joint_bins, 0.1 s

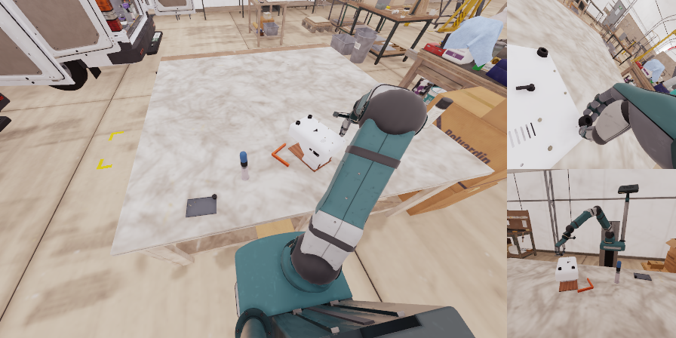R joints 38 34 90 20 0, 578 -390 232, -1 0 -100, 79 -62 -1, 18, tips 14 28 124, 24 62 125, 6 61 125. Torso joints 617. Base. Camera 12 161 800, 59 -10 -80, -17 -99 0

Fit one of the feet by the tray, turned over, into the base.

128 130 129 125 128 8 128 128 128 128 128 128 128 128 128 128 128 128 128
